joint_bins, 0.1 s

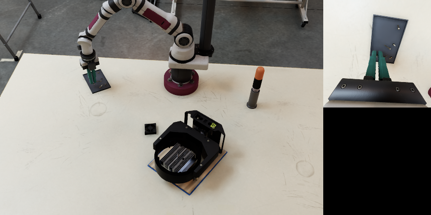R joints 83 44 97 -10 44 -129, 55 -425 38, 1 0 -100, -56 83 -1, 6. Camera 1338 30 1267, -68 -6 -73, -9 100 0

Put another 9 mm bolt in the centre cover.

116 130 126 113 146 160 0
